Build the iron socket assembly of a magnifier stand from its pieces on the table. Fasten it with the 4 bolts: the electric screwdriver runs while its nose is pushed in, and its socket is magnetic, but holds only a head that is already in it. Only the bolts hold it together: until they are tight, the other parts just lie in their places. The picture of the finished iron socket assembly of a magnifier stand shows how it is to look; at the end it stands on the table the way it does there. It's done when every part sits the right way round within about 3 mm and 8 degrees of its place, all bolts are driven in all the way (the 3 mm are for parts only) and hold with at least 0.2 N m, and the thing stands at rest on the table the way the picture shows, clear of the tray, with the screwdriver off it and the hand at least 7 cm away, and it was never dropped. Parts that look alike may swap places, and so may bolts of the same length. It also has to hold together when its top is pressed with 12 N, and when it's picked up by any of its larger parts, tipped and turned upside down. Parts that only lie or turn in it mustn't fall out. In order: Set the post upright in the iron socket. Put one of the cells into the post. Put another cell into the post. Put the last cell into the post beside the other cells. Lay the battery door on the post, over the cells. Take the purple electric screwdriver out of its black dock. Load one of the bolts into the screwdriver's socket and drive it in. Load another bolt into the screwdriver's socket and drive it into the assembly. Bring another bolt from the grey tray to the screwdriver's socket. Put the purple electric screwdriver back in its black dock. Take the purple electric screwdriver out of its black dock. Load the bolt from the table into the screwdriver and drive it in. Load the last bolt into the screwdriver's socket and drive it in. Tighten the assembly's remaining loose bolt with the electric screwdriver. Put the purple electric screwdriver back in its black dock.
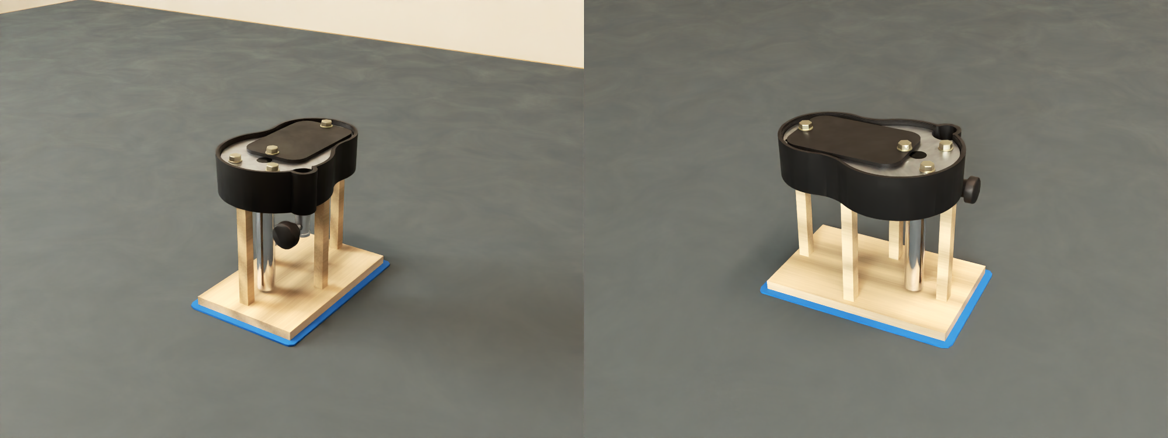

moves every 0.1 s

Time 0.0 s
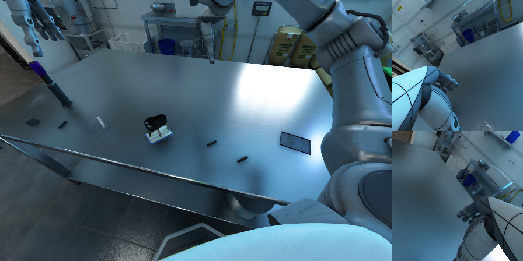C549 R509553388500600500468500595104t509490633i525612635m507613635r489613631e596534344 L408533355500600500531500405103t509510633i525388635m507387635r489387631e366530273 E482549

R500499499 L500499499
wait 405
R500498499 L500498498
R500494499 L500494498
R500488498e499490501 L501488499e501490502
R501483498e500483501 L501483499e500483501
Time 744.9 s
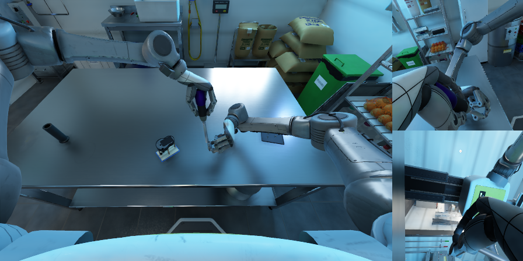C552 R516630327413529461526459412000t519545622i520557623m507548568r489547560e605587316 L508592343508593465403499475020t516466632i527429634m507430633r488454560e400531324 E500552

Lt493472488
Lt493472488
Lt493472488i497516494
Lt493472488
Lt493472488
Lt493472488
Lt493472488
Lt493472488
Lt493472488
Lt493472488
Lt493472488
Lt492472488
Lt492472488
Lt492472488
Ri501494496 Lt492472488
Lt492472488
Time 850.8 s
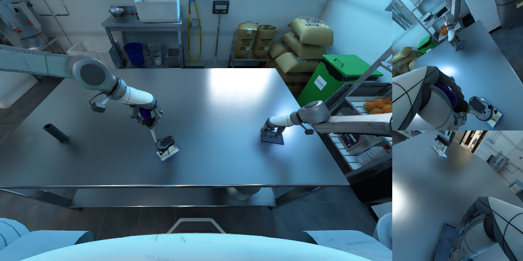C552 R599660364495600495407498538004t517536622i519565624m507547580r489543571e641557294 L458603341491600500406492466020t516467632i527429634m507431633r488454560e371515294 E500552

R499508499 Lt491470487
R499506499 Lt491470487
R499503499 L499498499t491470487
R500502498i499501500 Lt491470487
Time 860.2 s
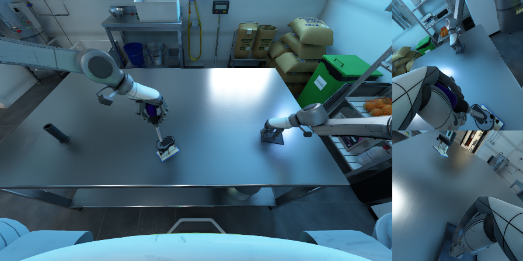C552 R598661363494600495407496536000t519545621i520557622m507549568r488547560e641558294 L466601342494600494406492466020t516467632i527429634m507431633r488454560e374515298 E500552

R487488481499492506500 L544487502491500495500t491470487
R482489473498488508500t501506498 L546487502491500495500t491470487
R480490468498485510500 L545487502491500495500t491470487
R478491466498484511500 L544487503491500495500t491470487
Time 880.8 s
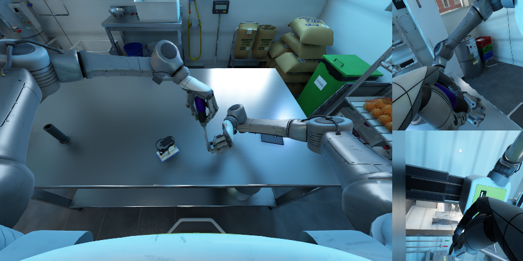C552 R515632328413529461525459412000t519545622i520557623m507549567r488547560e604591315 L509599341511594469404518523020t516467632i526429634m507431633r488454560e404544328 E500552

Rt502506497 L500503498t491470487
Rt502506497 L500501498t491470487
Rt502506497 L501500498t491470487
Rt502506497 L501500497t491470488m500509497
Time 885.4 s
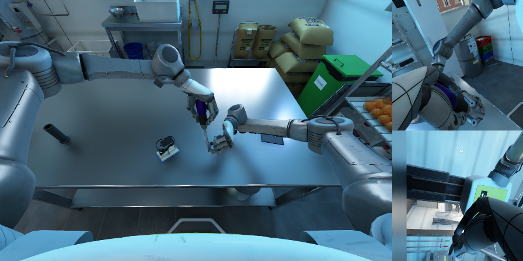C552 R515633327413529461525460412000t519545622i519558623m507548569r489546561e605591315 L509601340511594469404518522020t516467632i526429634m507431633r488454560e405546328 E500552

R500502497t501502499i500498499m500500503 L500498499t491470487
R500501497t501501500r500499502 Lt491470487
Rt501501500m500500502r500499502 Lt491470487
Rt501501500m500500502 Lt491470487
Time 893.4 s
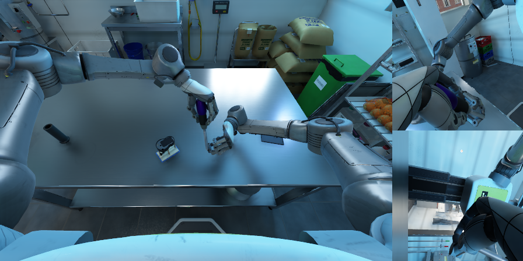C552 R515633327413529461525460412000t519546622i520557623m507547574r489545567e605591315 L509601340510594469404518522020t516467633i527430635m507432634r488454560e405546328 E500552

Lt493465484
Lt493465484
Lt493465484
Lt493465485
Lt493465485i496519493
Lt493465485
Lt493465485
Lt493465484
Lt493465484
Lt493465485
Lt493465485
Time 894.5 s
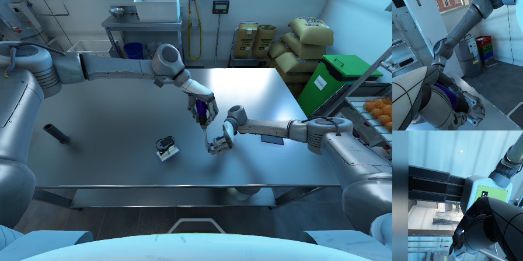C552 R515633327413529461525460412000t519546622i520557623m507547574r489545567e605591315 L509601340510594469404518522020t516467633i528431635m507432634r488454560e405546328 E500552

Lt493465485
Lt493465485
Lt493465485
Lt493465485
Lt493465485
Lt493465485
Lt493465485
Rt499500500i500499500m500500501 L499497499t493465485
Rt500499500i500500501m500500502r500499502 L498494500t493465485
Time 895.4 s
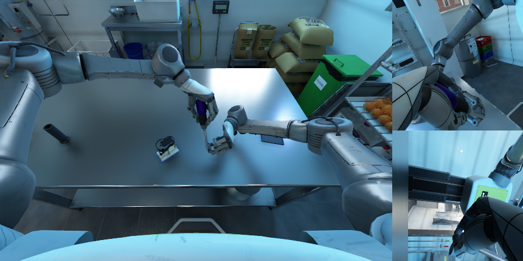C552 R515633327413529461525460412000t519546622i520557623m507547574r489545567e605591315 L509600340510594469404518522020t516467633i528431635m507432634r488454560e405545328 E500552

R501501498501499500500t499495501i499504501m499500505r500499504 L496491501501499500500t493465485
R504504498503499500500t498491501i499508500m499500506r500499504 L492490501501498501500t493465485
R507504501507498500500m500499503 L484490500502495503500t493465485
R511503503511496500500t499495500m500500502 L476492497504492505500t493465485
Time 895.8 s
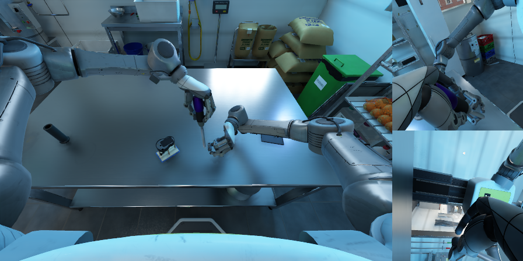C552 R517635327413531461527464411001t518538623i519564624m507547580r489543571e605590315 L506597341510595471403516519020t516467633i528431635m507432634r488454560e401542326 E500552

R514501505515495500500r500500501 L468494494506489507500t493465485
R515499506517494500500 L462496492507487508500t493465485
R516499507518494500500 L460498492507486508500t494465485
R517499507518493499500e507479506 L460502493507486507500t494465485
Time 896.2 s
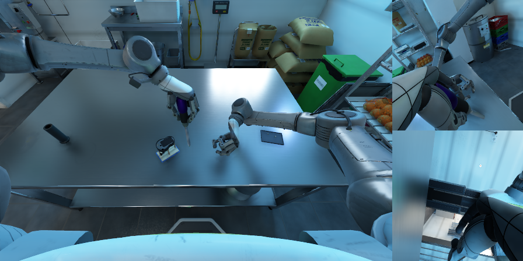C552 R524636330416540463535487407004t517536622i519565624m507547580r489543572e609584316 L490596339504598482400504501019t516467633i528431635m507432634r488454560e388530316 E500552

R518499507517493499500 L460504494508486507500t494465485
R518500508517492499500 L459505494508486507500t494465485
R517500507517491499500 L461506493508486507500t494465485
R517500507517491499500 L462509492508486506500t494465485
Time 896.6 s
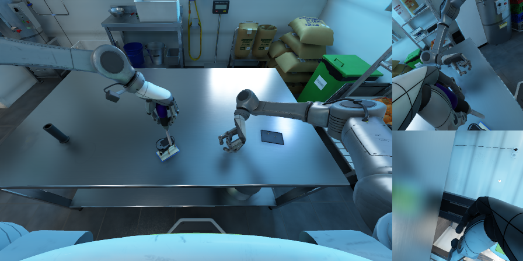C552 R532636334421550465545510411004t517536622i519565624m507547580r489543572e613575317 L472599338497600494402495479019t516467633i528431635m507432634r488454560e376521302 E500552

R517500506516491499500 L469511494507489505500t494465485
R516500506516491499500 L478511496505492503500t494465485
R516501507516491499500 L488509497502496502500t494465485
R516500508516490499500 L496507498t494465485
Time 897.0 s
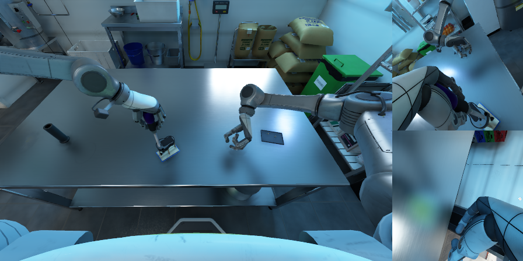C552 R539637338425558468557530423004t517536622i519565624m507547580r489543572e617568317 L462604336493600501406493466019t516467633i528431635m507432634r488454560e371518295 E500552

R516500507516490499500 L500503499500500501500t494465485
R517500506515490498500 L501500499t494465485
R517500506515489498500 Lt494465485
R517500507515489498500 Lt494465485
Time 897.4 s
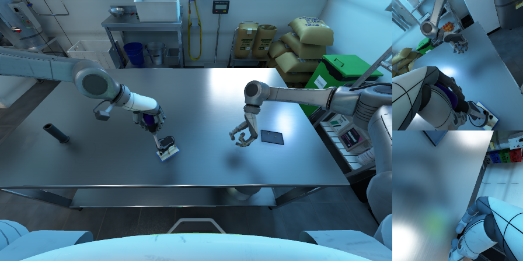C552 R546638341431567471568545442004t517536622i519565624m507547580r489543572e621562315 L462606336492600501406492466019t516467633i528431635m507432634r488454560e371518295 E500552

R517500507515489498500e506484497 Lt494465485
R517500507514488498500 Lt494465485
R517501507514487498500 Lt494465485
R516502506514487498500 Lt494465485
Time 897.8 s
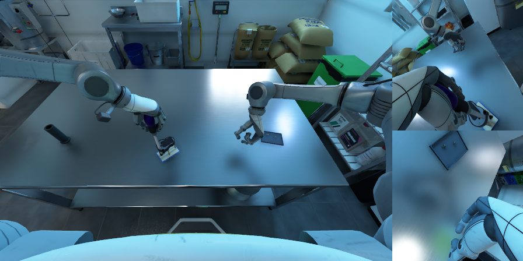C552 R554641345438574474578554467004t517536622i519565624m507547580r489543572e624557313 L462607336492600500406492466019t516467633i528431635m507432634r488454560e371518296 E500552

R516501507514488498500 Lt494465485
R516502507513488497500 Lt494465485
R516502506513487497500 Lt494465485
R516502506513486497500 Lt494465485
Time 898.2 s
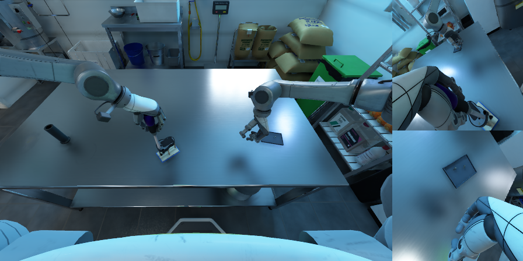C552 R561642348445581478583555494004t517536622i519565624m507547580r489543572e628553310 L462607336492600500406492466019t516467633i528431635m507432634r488454560e371518296 E500552

R516502507512486497500 Lt494465485
R516502507512486497500 Lt494465485
R516502507512486497500 Lt494465485
R516502507511486497500 Lt495465485
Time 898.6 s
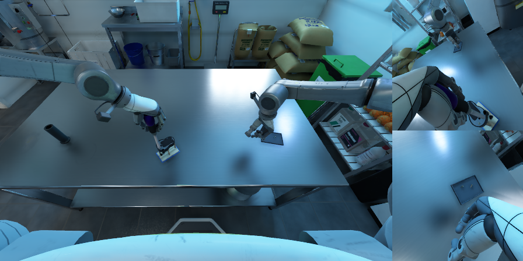C552 R569643352453586482584550521004t517536622i519565624m507547580r489543572e632550306 L462607336492600500406492466019t516467633i528431635m507432634r488454560e371518296 E500552

R516502506511486496500 Lt495465485
R516502506511485496500 Lt495465485
R516502506510485496500 Lt495465485
R516502507510485496500 Lt495465485
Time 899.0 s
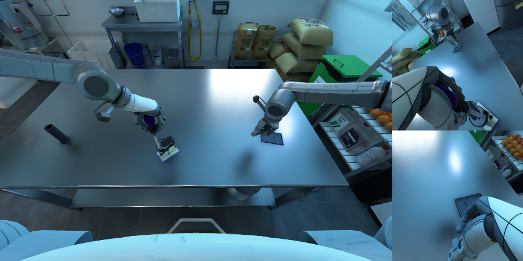C552 R576645356461591486578541547004t517536622i519565624m507547580r489543572e635548302 L462607336492600500406492466019t516467633i528431635m507432634r488454560e371518296 E500552

R516502507510485496500 Lt495465485
R517503507509485496500 Lt495465485
R518503507509484496500 Lt495465485
R517503506509484495500 Lt495465485i495520493
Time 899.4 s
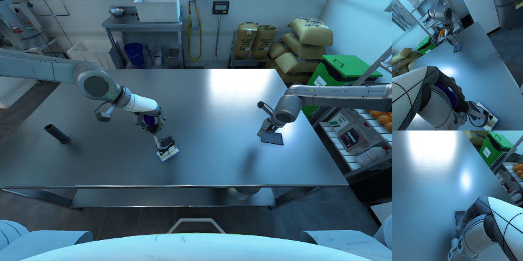C552 R584647360470595490566528569004t517536622i519565624m507547580r489543572e639547298 L462607336492600500406492466019t516467633i528431635m507432634r488454560e371518296 E500552

R516503506508484495500 Lt495465485
R516503506508484495500 Lt495465484i495520492
R517503507507484495500 Lt495465485m500515493
R517503507507484495500 Lt495465485
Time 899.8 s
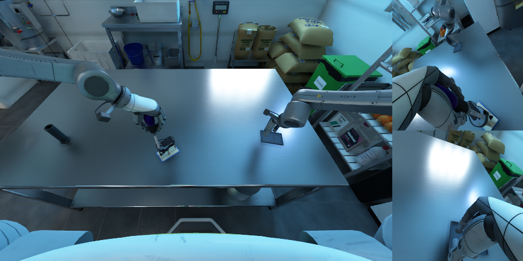C552 R592649363479598494548515586004t517536622i519565624m507547580r489543572e642546294 L462607336492600501406492466020t516467633i526430635m507432634r488454560e371518296 E500552

R516503507507484495500 Lt495465485
R516503506506484494500 Lt495465484
R516503506506483494500 Lt495464484
R515503506506483494500e500497499 Lt495464484
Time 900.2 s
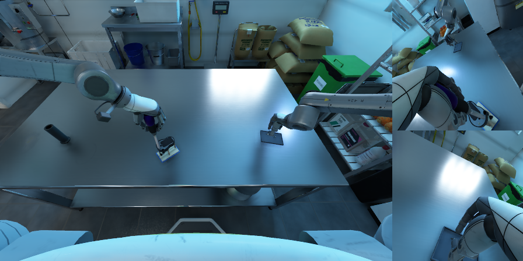C552 R599651367488599499526504597004t517536622i519565624m507547580r489543572e644545291 L462607336492600501406492466020t516467633i526430635m507432634r488454560e371518296 E500552

R513503506505486495500 Lt495464484e502501500
R510501505503490496500 Lt495465484
R507499502502494498500 Lt495465484
R503500499501497499500 Lt495465484
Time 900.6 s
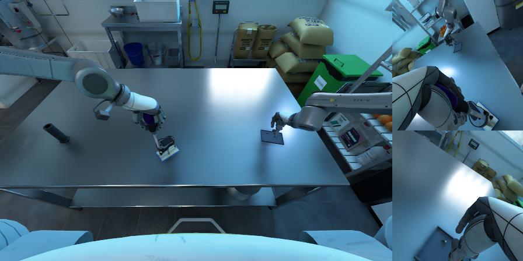C552 R604651369494600503509498600004t517536622i519565624m507547580r489543572e644542291 L462605336492600500406492466020t516467633i526430635m507432634r488454560e371517296 E500552

R500499499 Lt495464484
Lt495464484
Lt495465484
Lt495465484
Lt495465484
Lt495464484
Lt495464485
Lt494465485
Lt494465485
Lt494464484
Lt494464485
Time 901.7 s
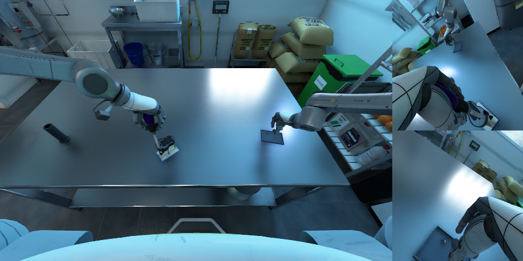C552 R604651369494600503509498600004t517536622i519565624m507547580r489543572e644542290 L462605336492600501406492466020t516467633i526430635m507432634r488454560e371517296 E500552

Lt494464485
Lt494464485
Lt494464484
Lt494464484
Lt494464484
Lt494464484
Lt494464484
Lt494464484
Lt494464484
Lt494464484
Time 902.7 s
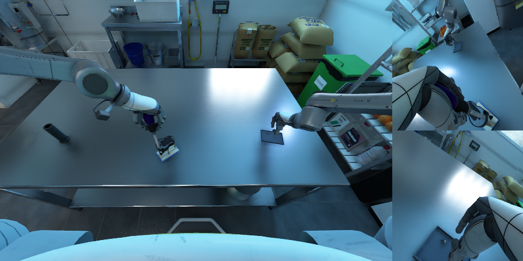C552 R604651369494600503509498600004t517536622i519565624m507547580r489543572e644542290 L462605336492600501406492466020t516467633i526430635m507432634r488454560e371517296 E500552

Lt494464484
Lt494464484
Lt494464484
Lt494464484
Lt494464484
Lt494464484
Lt494464484
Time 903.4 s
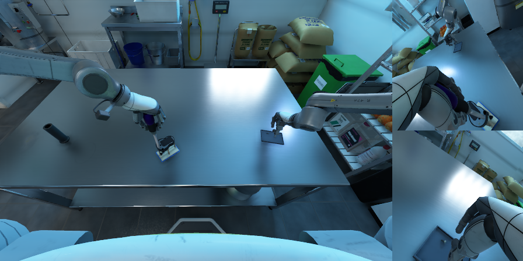C552 R604651369494600503509498600004t517536622i519565624m507547580r489543572e644542290 L462605336492600501406492466020t516467633i526430635m507432634r488454560e371517296 E500552

Lt494464484
Lt494464484
Lt494464484
Lt494464484
Lt494464484
Lt494464484
Lt494464484i497519492
Lt494464484
Lt494464484i497519493
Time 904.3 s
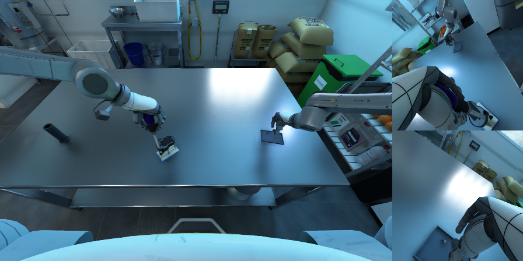C552 R604651369494600503509498600004t517536622i519565624m507547580r489543572e644542290 L462605336492600501406492466020t516467633i527430634m508432634r488454560e371517296 E500552

Lt494465484
Lt494465484
Lt494465484
Lt494465484
Lt494465484
Lt494465484
Lt494465484
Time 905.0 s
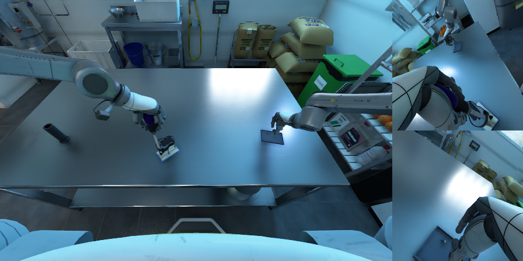C552 R604651369494600503509498600004t517536622i519565624m507547580r489543572e644542290 L462605336492600501406492466020t516467633i527430634m508432634r488454560e371517296 E500552

Lt494465484
Lt494465484
Lt494465484
Lt495465484m498516492
Lt495465484
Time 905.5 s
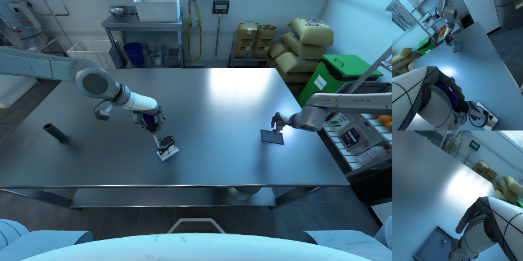C552 R604651369494600503509498600004t517536622i519565624m507547580r489543572e644542290 L462605336492600501406492466019t516467633i527430634m507432634r488454560e371517296 E500552

Lt495465484
Lt495465484
Lt494465484
Lt494465484
Lt494465484
Lt494465484
Lt494465484
Lt494465484
Lt494465484
Lt494465484
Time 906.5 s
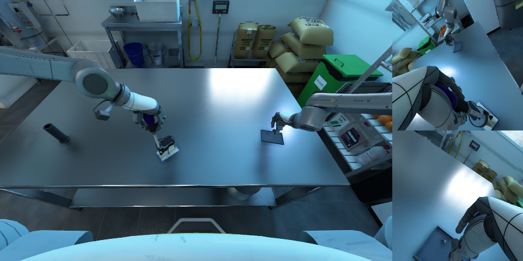C552 R604651369494600503509498600004t517536622i519565624m507547580r489543572e644542290 L462605336492600501406492466019t516467633i527430635m506432634r488454560e371517296 E500552

Lt494465484
Lt494465484
Lt494465484
Lt494465484
Lt494465484
Lt494465484
Lt494465484
Lt494465484
Lt494465484
Lt494465484
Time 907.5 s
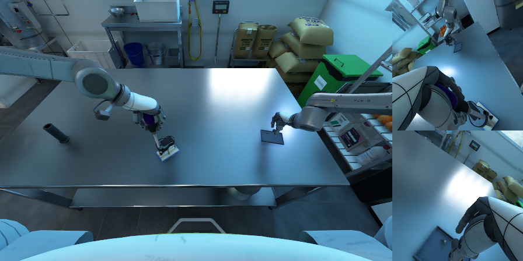C552 R604651369494600503509498600004t517536622i519565624m507547580r489543572e644542290 L462605336492600501406492466019t516467633i527430635m506432634r488454560e371517296 E500552

Lt494465484
Lt494465484
Lt494465484
Lt494465484
Lt494465484
Lt494465484
Lt494465484
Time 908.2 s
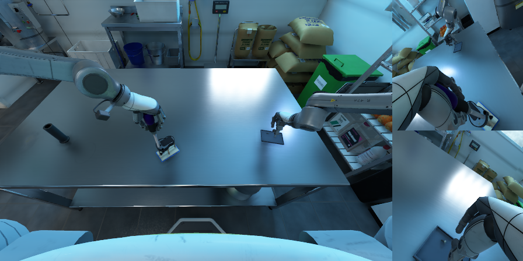C552 R604651369494600503509498600004t517536622i519565624m507547580r489543572e644542290 L462605336492600501406492466019t516467633i527430635m506432634r488454560e371517296 E500552

Lt494465484
Lt494465484
Lt494465484
L500499500t494465484
L501499502t494465484
L501500502t494465484
L501501500t494465484
